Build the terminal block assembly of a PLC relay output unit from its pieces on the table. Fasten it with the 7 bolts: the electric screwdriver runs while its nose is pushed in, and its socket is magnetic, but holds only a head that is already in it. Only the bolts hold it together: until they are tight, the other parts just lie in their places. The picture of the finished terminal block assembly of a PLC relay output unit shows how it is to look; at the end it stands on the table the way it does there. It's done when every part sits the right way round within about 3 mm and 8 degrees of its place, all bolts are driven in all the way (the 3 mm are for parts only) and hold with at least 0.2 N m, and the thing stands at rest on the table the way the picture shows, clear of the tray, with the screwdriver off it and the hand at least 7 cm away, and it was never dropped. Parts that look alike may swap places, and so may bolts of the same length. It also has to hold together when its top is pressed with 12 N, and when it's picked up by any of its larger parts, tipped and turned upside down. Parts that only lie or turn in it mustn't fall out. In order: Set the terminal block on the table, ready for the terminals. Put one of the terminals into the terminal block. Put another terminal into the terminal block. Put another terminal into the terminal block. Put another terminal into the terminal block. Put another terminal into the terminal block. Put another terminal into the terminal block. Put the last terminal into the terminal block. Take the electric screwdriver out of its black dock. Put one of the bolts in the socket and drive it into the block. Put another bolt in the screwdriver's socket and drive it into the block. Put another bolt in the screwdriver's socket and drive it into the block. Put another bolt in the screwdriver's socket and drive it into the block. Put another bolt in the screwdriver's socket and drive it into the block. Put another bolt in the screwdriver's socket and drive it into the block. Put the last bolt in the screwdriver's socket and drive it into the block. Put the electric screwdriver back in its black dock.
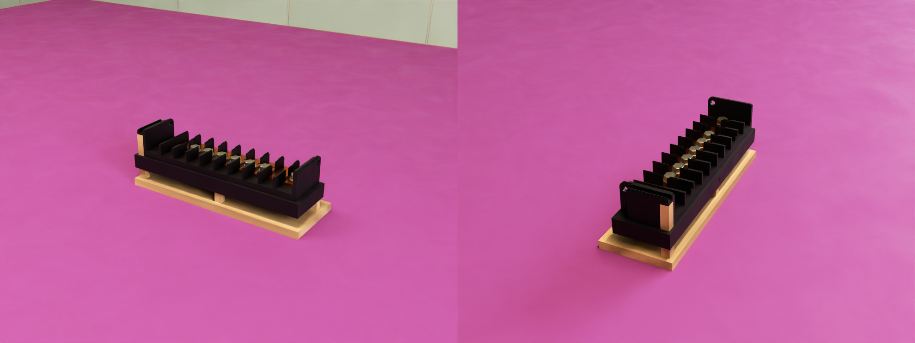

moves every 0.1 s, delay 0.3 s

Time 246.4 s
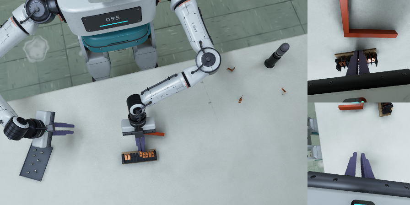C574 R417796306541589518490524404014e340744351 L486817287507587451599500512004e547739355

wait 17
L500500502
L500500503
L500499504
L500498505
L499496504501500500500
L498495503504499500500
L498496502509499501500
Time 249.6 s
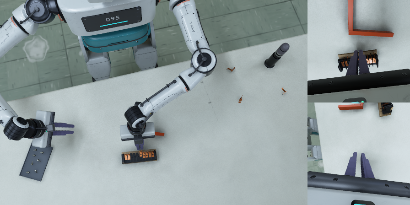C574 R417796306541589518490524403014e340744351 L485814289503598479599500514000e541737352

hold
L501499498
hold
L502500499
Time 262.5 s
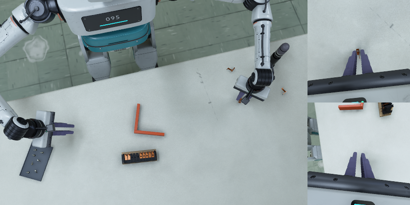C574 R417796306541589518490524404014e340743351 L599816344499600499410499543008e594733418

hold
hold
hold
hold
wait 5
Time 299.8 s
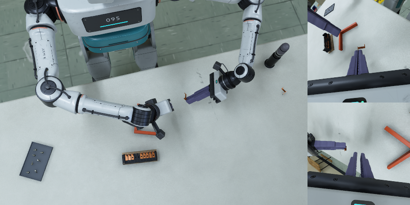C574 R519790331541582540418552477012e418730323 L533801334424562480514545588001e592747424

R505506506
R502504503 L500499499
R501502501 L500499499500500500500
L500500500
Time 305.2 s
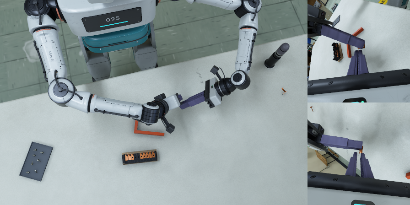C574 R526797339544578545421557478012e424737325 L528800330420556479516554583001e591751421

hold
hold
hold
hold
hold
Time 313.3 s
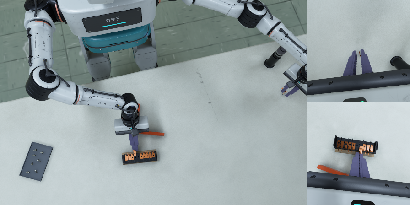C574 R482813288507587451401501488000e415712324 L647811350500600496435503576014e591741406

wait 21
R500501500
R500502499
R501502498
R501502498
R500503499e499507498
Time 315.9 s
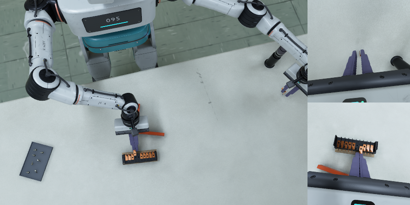C574 R482813288507587451401501488000e415713324 L647811350500600496435503576014e591741406

R500503499
R500503499e497508498
R500503500
R500503499
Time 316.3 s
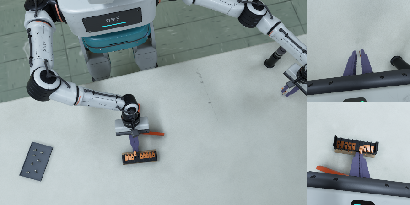C574 R482814287506587451401500488000e415715323 L648810350500600496435503576014e591741406

R501503499
R501504500
R501503499
hold
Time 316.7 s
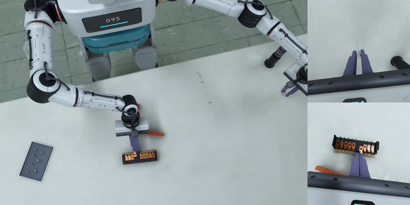C574 R482816287506587451401501488000e415717323 L647811350500600496435503576014e591741406

R501500499
hold
hold
R500500500499500500514
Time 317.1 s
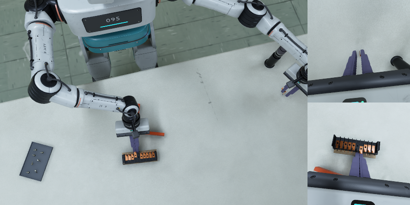C574 R482817286506587451401500488000e415718323 L647811350500600496435503576014e591741406

R500500500499500500507
R500500500500500500500
hold
hold
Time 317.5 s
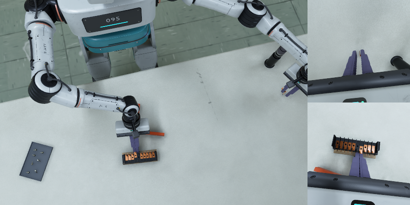C574 R482817286506586450401500488000e415718323 L647811350500600496435503576014e591741406

hold
hold
hold
hold
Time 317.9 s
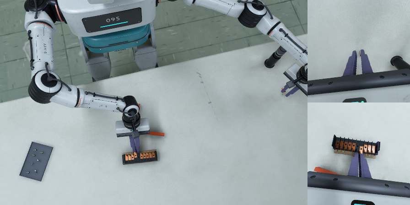C574 R482817286506587450401500488004e415718323 L647811350500600496435503576014e591741406

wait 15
R500500502
R500500503
R499499504
R499498505
R499496504501501500500
R499495504503500501500
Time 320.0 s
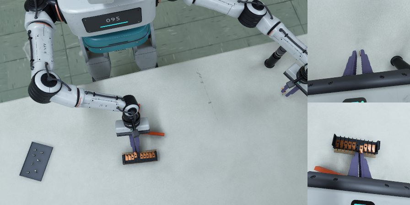C574 R482816288506587450401500488004e415717323 L647811350500600496435503576014e591741406

R499496503508500501500
R499497501512500501500
R498497499514499502500
R498498499515499502495
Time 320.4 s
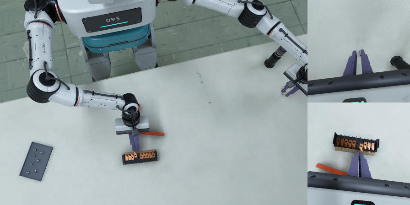C574 R482814289505591458401500488004e414716323 L647811350500600496435503576014e591741406

R499499499513499501500
R499499499509500501500
R500499499
R501500498501500500500
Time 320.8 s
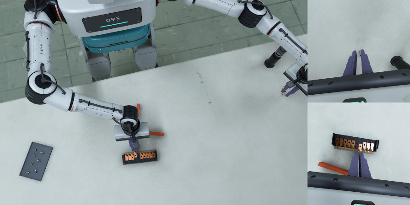C574 R481814289504597476401500487001e412719322 L647811350500600496435503576014e591741406

hold
R500500498
R501500498
R502500498
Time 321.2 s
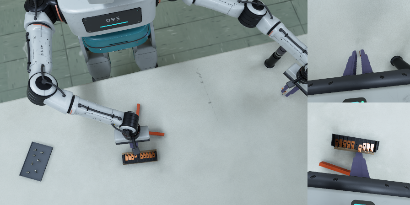C574 R481814288503598480401500487000e412720322 L647811350500600496435503576014e591741406

hold
R501500499
R501500499
R501500499
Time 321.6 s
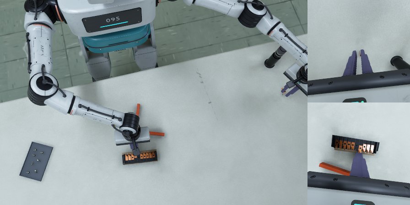C574 R482814287503598479401500487000e413721322 L647811350500600496435503576014e591741406

R500500498
R500500497
hold
R500500498
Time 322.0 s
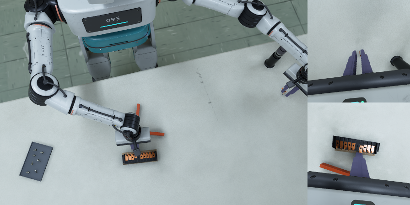C574 R482814286503598479401500487000e413721322 L647811350500600496435503576014e591741406

R501500498
R501500498
hold
R500499500
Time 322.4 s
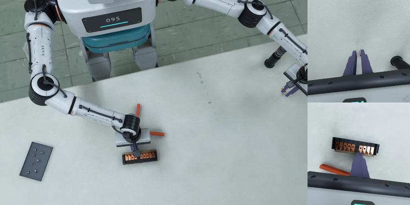C574 R482814286503598479401500487000e413721322 L647811350500600496435503576014e591741406

hold
R499499502
R499497504
R499495505e499492501
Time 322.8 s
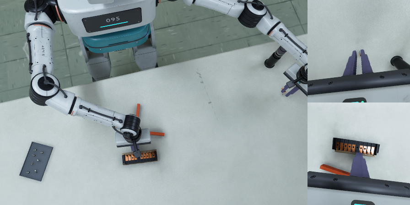C574 R482813286503598479401500487000e413721322 L647811350500600496435503576014e591741406

R499493506 Le500497499
R499491506
R499493504
R500496503 L500501500
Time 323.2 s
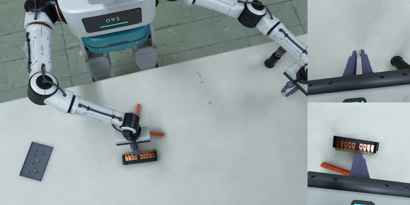C574 R482811288503598479401500487000e413718322 L648811350500600496435503576014e591741406

R500497502
R500498501
hold
hold
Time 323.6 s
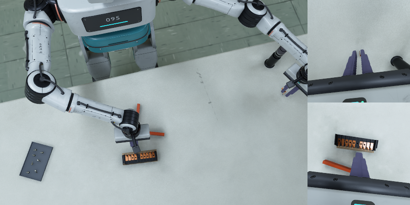C574 R482809289503598479401500487000e412716322 L648811350500600496435503576014e591741406

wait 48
L500502500
L501504501
L501508501
L502511502
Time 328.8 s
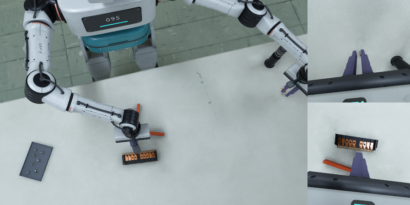C574 R482809289503598479401500487000e412716322 L648811350500600496435503576014e591741406

L502512502501500500500
L501512502
L500511501
L500510500
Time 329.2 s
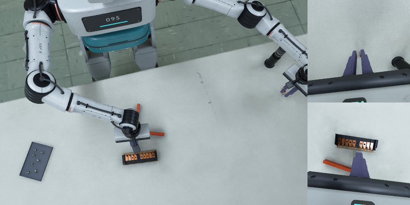C574 R482809289503598479401500487000e412716322 L648815351500600497435502576014e590742404

L500507499
L500505499500501500500
hold
L500501501
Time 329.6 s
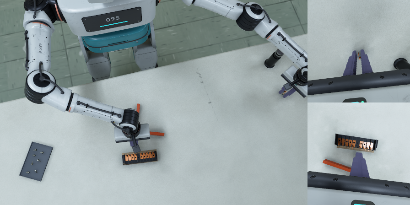C574 R482809289503598479401500487000e412716322 L648820351500600497435502576014e590744403

L500500501500500500486
hold
hold
hold
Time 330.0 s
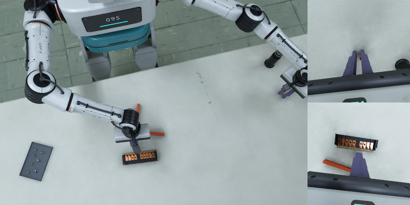C574 R482809289503598479401500487000e412716322 L648820351500600497436502577014e590744403

hold
hold
hold
hold
hold
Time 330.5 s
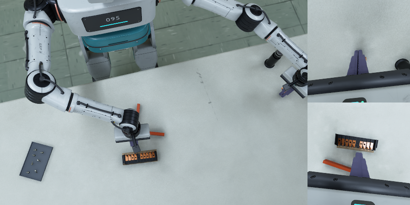C574 R482809289503598479401500487000e412716322 L648820351500600497436502577001e590744403

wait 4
L500496500
L499491499500499500500
L495485497499496500500
L489482492498492501500
R500497500500499500500 L479483487498485502500
R501494500499497501514 L468486482498479504500
R502491502496492503512 L462489479498475505500
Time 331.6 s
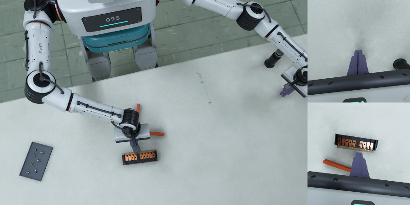C574 R482809289503598479401500487000e412716322 L647815350500600496433503574001e591743407

R505490504493486506500 L459491476498473506500e502498504
R508490504490480509500 L458492476499472506500
R510492505488476511500 L457492477500472507500
R512493505487474511500e518485507 L455492478501472508500
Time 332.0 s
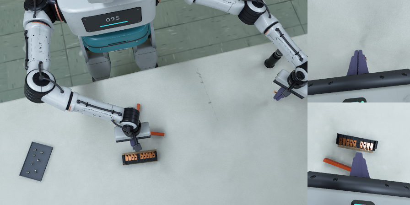C574 R482806290502597476402496479000e413714323 L632810342497600493412501548001e592742410

R513494506487473511500 L455494480503472508500
R514494507486472511500 L456494480504473507500
R515494507486472511500 L455495480505473507500
R516493508486473511500 L455494480506473507500
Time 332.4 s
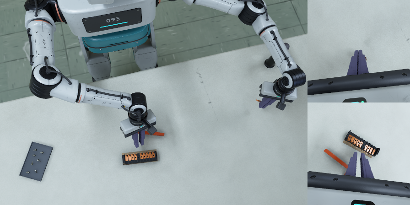C574 R487802292499591458419475447012e421708326 L613806332490599491401491506001e591742407

R517493509486473511500e518488512 L454493480508473507500
R518494510486473511500e513494508 L452494482509472507500
R519494511485473510500e507503502 L451495485510472506500
R520494512485473509500e504509498 L451495487512473505500
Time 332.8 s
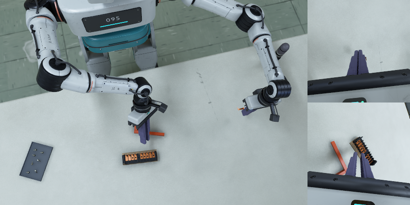C574 R495799297508578438459446426012e428703331 L590803323483598495410482460001e588745398

R521494512485474509500e502512497 L452496488513473504500
R522493513485474508500e502509498 L453498488514472503500
R521494515485474508500e502508498 L452498488516472503500
R520494515484476507500e502508498 L451497489517472501500
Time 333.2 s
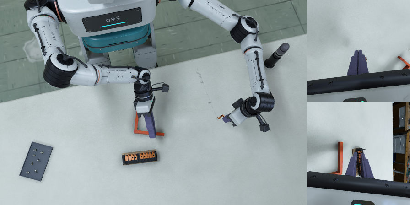C574 R502797301523566429494428431012e431706331 L570801318476597502433485428001e582747387

R520496513485478505500 L451498490518472499500e474497469
R519498508489482504500 L453498491519473498500
R516500502492488503500e501506499 L457497493518475497500e471493472
R512503496496493501500e496513495 L465498494515479497500
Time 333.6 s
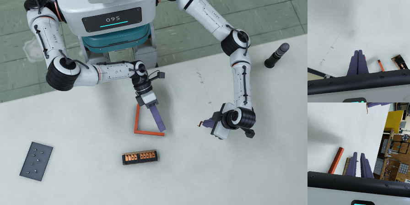C574 R511795308544553427526415454012e432709331 L548800312471594515470506405001e571747373

R508504493498497500500 L474497495511484497500
R504503495e498507497 L485498498506491498500
L494499499502497500500
L498501499501499500500
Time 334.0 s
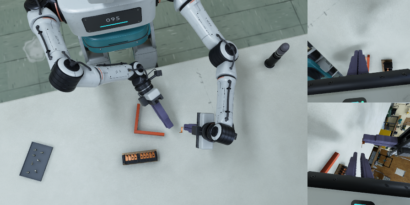C574 R517796307554547430536412469012e433712330 L529798309467590529507533406001e559745363

R501500500
R501500500 L500500500
hold
hold
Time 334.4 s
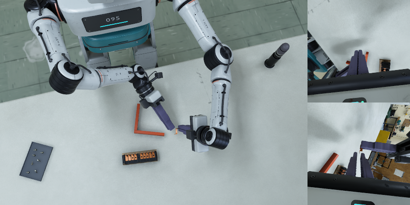C574 R518796307554547430536412469012e432713329 L527798308466589530510536407001e558745361

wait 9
R500500499
R501501498
R502501496500501500500
R503502496
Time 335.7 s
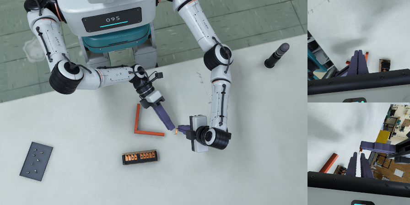C574 R518796307554547430536412469012e432713329 L527798309466589530510535407001e558745362

R503503495500501500500
R503503494
R503503494
R503503495
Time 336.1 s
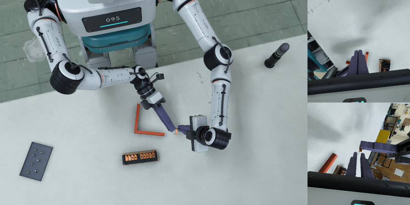C574 R519797305553547429535412468012e433714330 L527798309466589530510535407001e558745362

R503503496
R502502498
R501501499
hold
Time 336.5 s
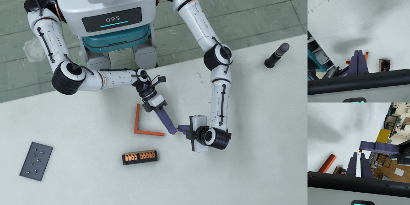C574 R520798303553547429535412468012e434716330 L527798309466589530510535407001e558745362

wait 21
R500500500500500500488
hold
hold
hold
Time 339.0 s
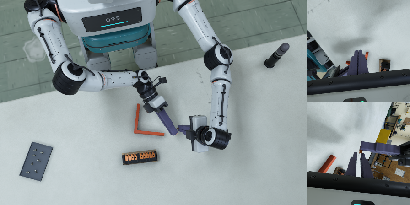C574 R521798303553547429535412468012e434716330 L527798309466589530510535407001e558745362

L500499500500500500514
L500499500500500500513
R500500500
hold
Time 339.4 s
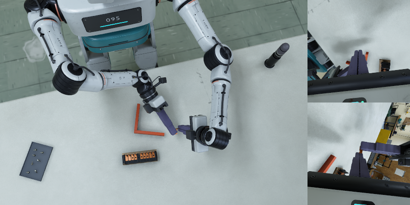C574 R521798303553547429535412468000e434716330 L527798309466589530510535407001e558745362

hold
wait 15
L500498499
L502494498
L504489496
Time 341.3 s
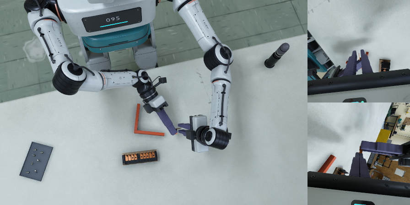C574 R521798303553547429535412468000e434716330 L527798309466589530510535407014e558745362

L506485495500499500540
L512482497501498499540
L519481501501497497540e506482501
R498500499501502498500 L527484508501495495540e518481509
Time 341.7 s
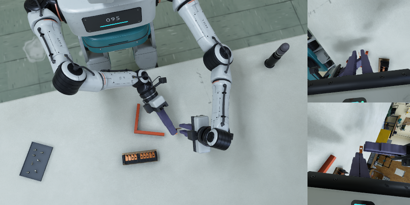C574 R521798303553547429535412468000e434716330 L529793307466589530511535407014e557742360

R496500497503505496500 L534488516502493493540e526484516
R492502495508510493500 L538491522503492492539e531484521
R487503492511516489500 L540492525503491492500e531481525
R483502490513520486500 L540492527504490492500e528481527
